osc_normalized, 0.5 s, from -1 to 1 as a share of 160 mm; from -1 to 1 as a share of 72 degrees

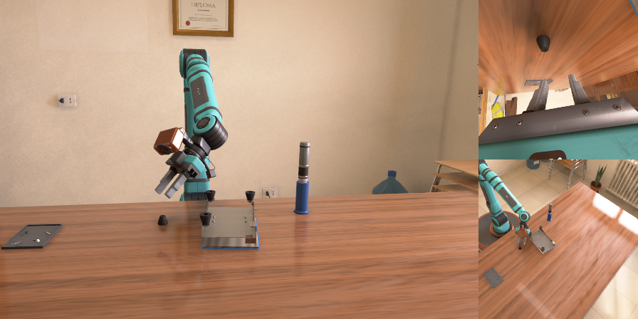R 453 -334 101, 8 -73 -68, 99 12 0, 40. Base. Camera 1427 -801 418, -78 58 -21, 59 80 2

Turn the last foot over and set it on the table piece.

[-0.057, 0.001, -0.297, -0.057, -0.012, 0.089, 0.27, 0.000, 0.000, 0.000]
